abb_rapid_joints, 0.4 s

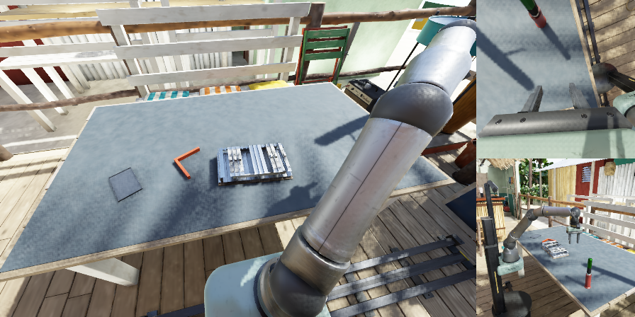R joints 49 35 -9 54 5 91 -129, 406 -489 281, 1 0 -100, -96 29 -1, 52. Torso joints 380. Base. Camera 10 134 630, 66 -14 -74, -20 -98 0
MoveAbsJ [48.7,35.4,-9.0,53.6,5.3,91.2,-129.4], vmax, fine, tool0;
g_MoveTo 51.9;
Set_torso [380.2];
Set_base [0.0,0.0,0.0];

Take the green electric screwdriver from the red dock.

MoveAbsJ [48.7,35.3,-9.0,53.8,5.3,91.1,-129.4], vmax, fine, tool0;
Set_base [1.0,-104.2,0.0];
